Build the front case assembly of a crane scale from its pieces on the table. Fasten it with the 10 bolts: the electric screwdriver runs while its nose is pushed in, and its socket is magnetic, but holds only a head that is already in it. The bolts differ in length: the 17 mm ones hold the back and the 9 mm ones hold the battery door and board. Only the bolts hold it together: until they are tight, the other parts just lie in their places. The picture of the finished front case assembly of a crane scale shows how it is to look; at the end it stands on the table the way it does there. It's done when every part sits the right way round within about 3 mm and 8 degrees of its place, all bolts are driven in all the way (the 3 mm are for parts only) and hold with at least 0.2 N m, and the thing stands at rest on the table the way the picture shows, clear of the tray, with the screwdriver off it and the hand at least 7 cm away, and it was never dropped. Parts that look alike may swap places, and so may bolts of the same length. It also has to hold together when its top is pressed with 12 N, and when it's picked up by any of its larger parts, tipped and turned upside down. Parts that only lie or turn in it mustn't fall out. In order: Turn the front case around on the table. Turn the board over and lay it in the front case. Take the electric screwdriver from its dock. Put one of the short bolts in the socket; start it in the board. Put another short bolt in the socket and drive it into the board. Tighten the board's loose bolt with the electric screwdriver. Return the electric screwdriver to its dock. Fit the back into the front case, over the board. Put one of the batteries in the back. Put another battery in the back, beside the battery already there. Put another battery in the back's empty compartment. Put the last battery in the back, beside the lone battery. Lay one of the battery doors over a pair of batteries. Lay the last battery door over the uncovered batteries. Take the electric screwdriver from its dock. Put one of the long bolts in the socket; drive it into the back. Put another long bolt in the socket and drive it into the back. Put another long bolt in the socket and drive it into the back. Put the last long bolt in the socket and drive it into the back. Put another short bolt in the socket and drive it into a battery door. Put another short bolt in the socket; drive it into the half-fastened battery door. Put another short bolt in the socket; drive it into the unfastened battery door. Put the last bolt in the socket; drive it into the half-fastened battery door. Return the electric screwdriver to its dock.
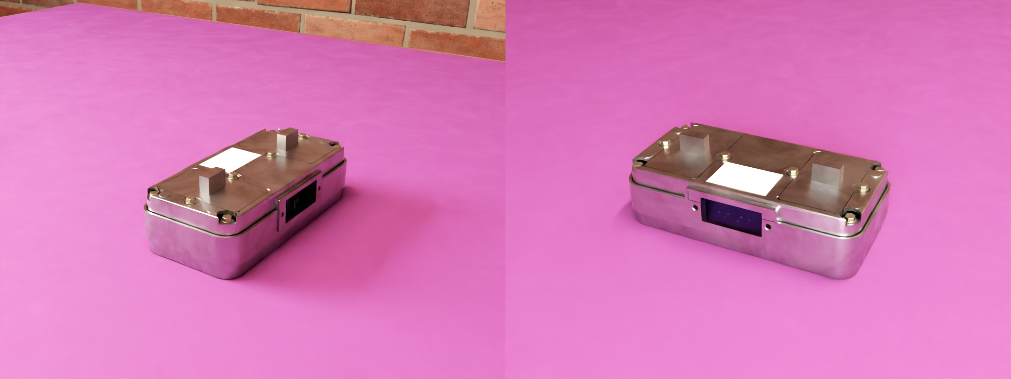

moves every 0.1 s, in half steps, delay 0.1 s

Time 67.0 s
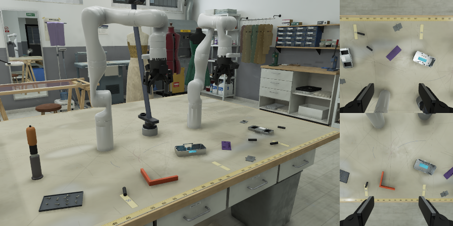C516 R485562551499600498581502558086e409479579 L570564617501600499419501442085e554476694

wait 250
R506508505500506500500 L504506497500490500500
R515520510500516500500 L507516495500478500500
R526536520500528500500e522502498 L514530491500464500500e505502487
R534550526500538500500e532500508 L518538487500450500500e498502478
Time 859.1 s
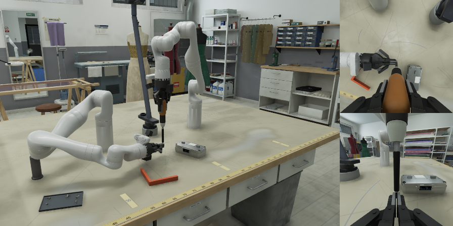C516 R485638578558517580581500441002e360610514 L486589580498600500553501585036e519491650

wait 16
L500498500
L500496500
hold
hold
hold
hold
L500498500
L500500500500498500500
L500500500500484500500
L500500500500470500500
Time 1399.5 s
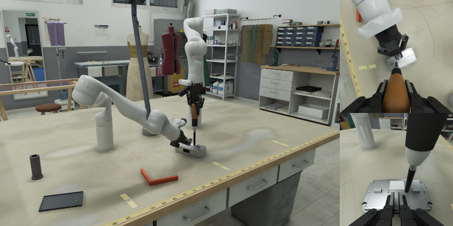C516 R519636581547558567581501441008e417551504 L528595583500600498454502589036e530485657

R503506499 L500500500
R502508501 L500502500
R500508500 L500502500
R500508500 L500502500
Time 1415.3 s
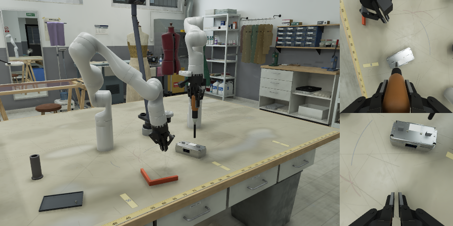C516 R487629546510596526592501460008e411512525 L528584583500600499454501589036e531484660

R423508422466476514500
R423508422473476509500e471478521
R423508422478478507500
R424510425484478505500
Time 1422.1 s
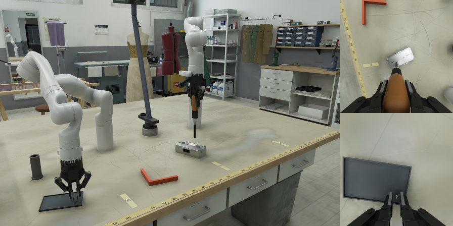C516 R408645473499600498593502538013e358531525 L528584583500600498454502589036e531484660

R502512501
R500508500
R500504500
hold
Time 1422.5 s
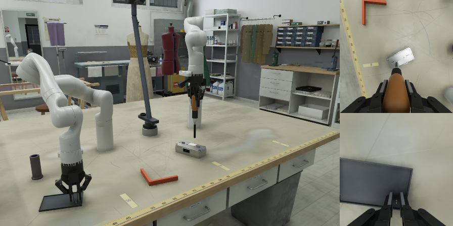C516 R408647473499600498593502538013e358532524 L528584583500600498454502589036e531484660

hold
hold
Re520480501
hold
hold
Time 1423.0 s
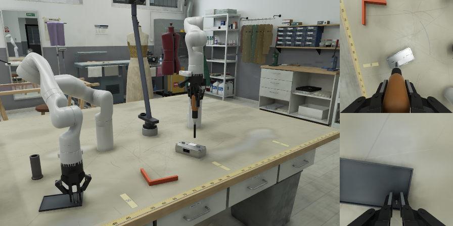C516 R408647473499600498593502538013e360530525 L528584583500600498454502589036e531484660

hold
hold
R500500500500500500493
hold
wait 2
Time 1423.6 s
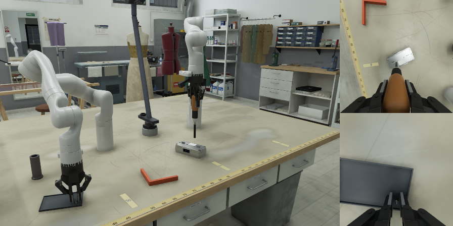C516 R408647473499600498593502538007e361529525 L528584583500600498454502589036e531484660

hold
R500498500
R500494500500500500497
R500492500
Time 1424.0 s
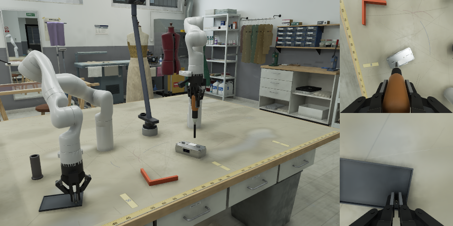C516 R408647473499600498593502538006e361529525 L528584583500600498454502589036e531484660

R500490500
R496494503
R491496504
R486500509
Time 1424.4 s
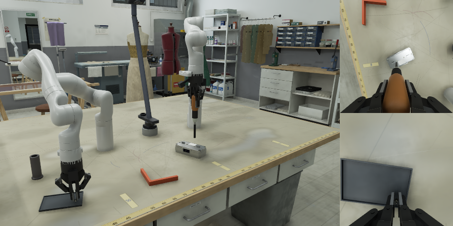C516 R407645474499600498593502538006e360528526 L528584583500600498454502589036e531484660

R486500509
R490504506
R495510504
R499510502
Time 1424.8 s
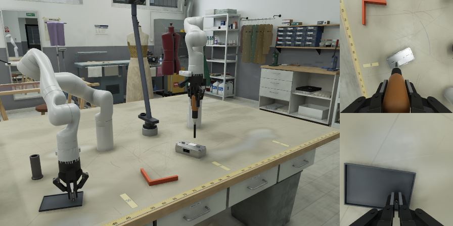C516 R405646475499600498593502538006e358528527 L528584583500600498454502589036e531484660

R500508500500500500508
hold
hold
hold
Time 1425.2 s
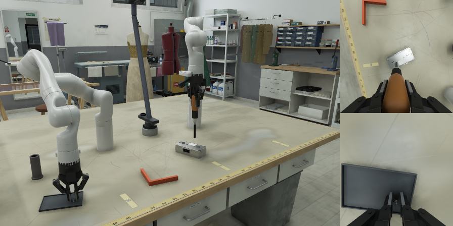C516 R405647475499600498593502538015e358528527 L528584583500600498454502589036e531484660

hold
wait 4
Re541464503
hold
R502496501
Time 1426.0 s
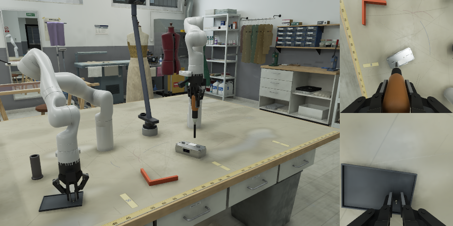C516 R405647475499600498593502538014e364523527 L528584583500600498454502589036e531484660

R497486501
R501476494498500499495
R506468483496502498500
R508472480496502498500
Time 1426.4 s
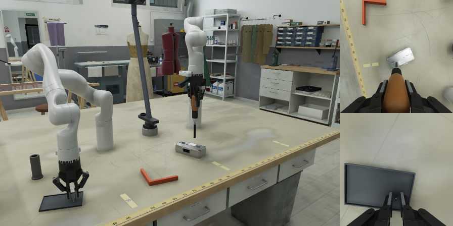C516 R405644475499600497593502538014e364522528 L528584583500600498454502589036e531484660

R510478480496500498505
R507488486
R504494493
hold
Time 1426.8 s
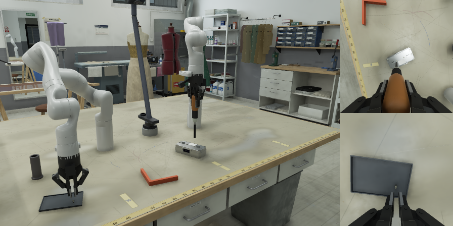C516 R407640471500600495593502537009e364521529 L528584583500600498454502589036e531484660

hold
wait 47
R500504500
R498514499
R498520499
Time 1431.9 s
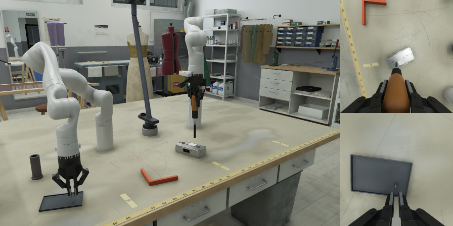C516 R407640471500600495593502537009e364521528 L528584583500600498454502589036e531484660

R498520499
R499514497
R500508500500502500500
hold
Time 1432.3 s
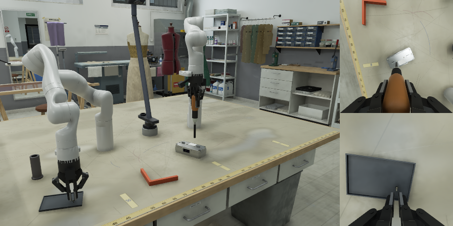C516 R407644470500600495593502537009e364523527 L528584583500600498454502589036e531484660

hold
hold
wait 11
R500502500
R500506500
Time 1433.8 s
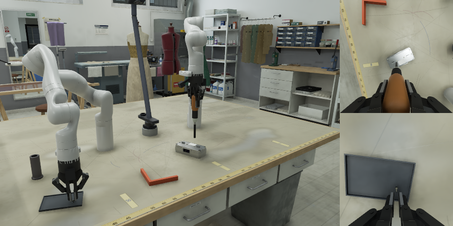C516 R407644470500600495593502536009e364523527 L528584583500600498454502589036e531484660

R500510500
R500510500
R500510500
R500510500
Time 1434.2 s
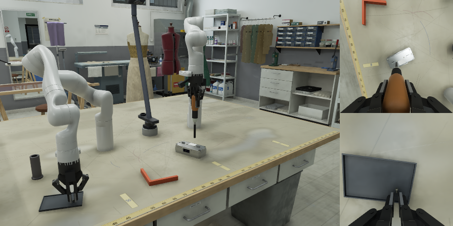C516 R407646470500600495593502536009e364524526 L528584583500600498454502589036e531484660

R500510500
R500506500
hold
hold
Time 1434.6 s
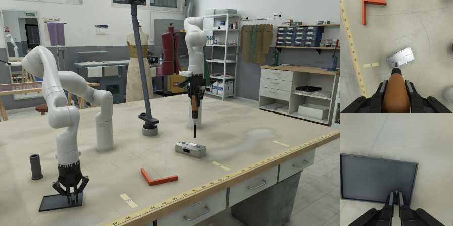C516 R407647470500600495593502536009e364525526 L528584583500600498454502589036e531484660

hold
hold
Re509494500
hold
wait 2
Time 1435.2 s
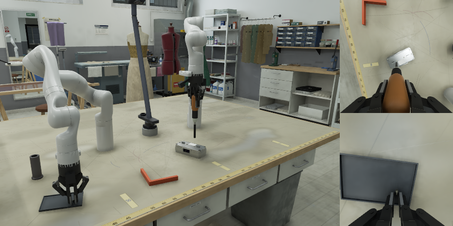C516 R407647470500600495593502536009e366524526 L528584583500600498454502589036e531484660

hold
hold
R500502500500500500495
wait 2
R500502500500500500494
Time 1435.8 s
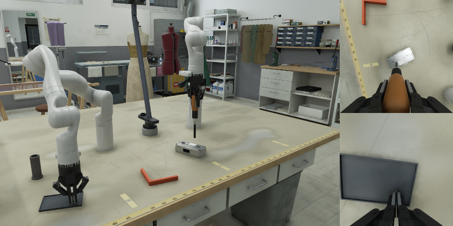C516 R407647470500600495593502536002e366524526 L528584583500600498454502589036e531484660

hold
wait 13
R499500502
R499496502
R500486500
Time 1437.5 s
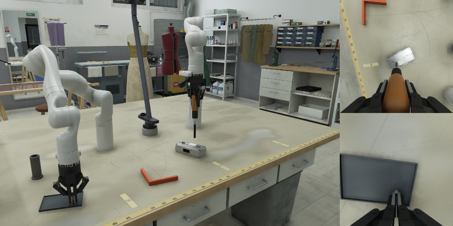C516 R407647470500600496593502536002e366523526 L528584583500600498454502589036e531484660

R499474497
R499470497
R500472500
R503480499
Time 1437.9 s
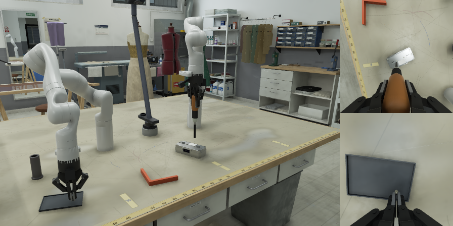C516 R407642470500600495593502536002e366521528 L528584583500600498454502589036e531484660

hold
hold
hold
hold
Re508492502
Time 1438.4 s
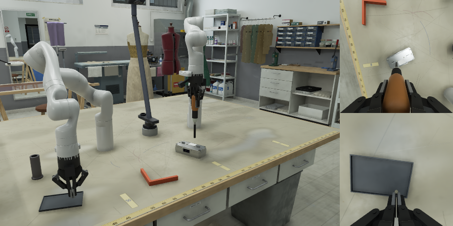C516 R407640470500600495593502536002e366520528 L528584583500600498454502589036e531484660

hold
hold
hold
hold
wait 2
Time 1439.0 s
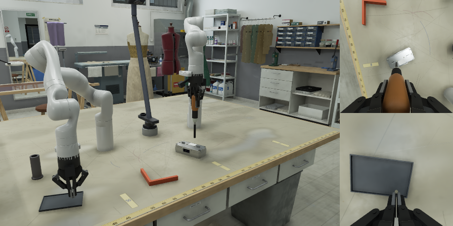C516 R407640470500600495593502536002e367519528 L528584583500600498454502589036e531484660

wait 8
R499496502
R501484503
R509476514504504502500
R526482536512510504500
R544494559520516506500
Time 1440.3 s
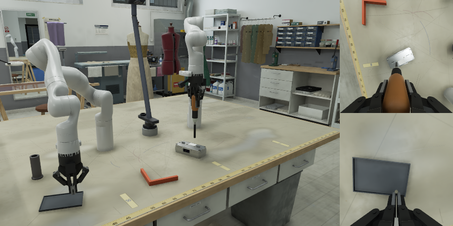C516 R409637474499600499594501533002e369517529 L528584583500600498454502589036e531484660

R554498575527520509500
R559500582529522508500
R562502584530522507500
R561502586531522505500
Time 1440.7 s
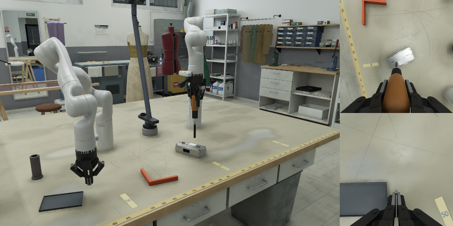C516 R420637488495599516598502520002e377516527 L528584583500600498454502589036e531484660

R561502586532522503500
R561500586533522501500
R561500586531522500500
R564502585532522499500
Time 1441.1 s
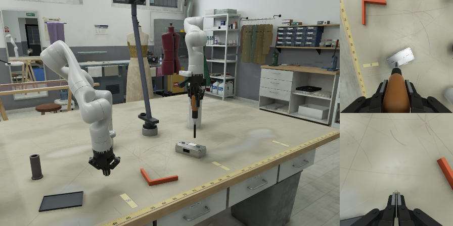C516 R434637509498591541600502502002e386520521 L528584583500600498454502589036e531484660

R564502585532522499500
R564500585531524496500
R565498583530524495500
R563500582531522493500 L496498500
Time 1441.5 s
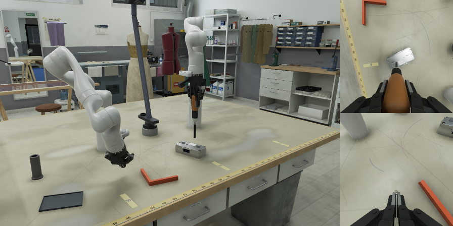C516 R448638527507580560599502485002e389526516 L528584583500600498454502589036e531484660

R563500582531522491500 L485496499
R563500582530524491500 L467496499
R563498582528524490500 L445496497
R561498583529524488500 L429494495
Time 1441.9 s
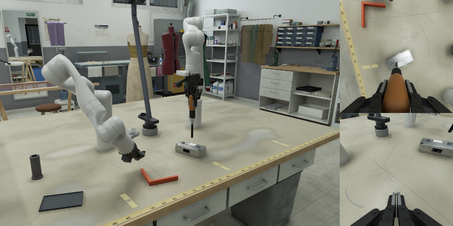C516 R461638545522564573595502470002e388534512 L522584583500600499454501589036e528484660

R561500583529524488500 L416492493
R561502581527524487500 L410492492499500502500
R562500580526524484500 L405494492
R560498576526526484500 L408494491
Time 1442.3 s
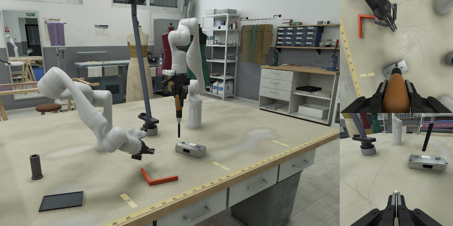C516 R474638563540546580589501455002e383548507 L503582581500600498454502589036e522487657

R555498569523524485500 L418500493
R547498558518520487500 L433504495499500502500
R533500542513514489500 L459512497
R520500526508510493500 L480516499
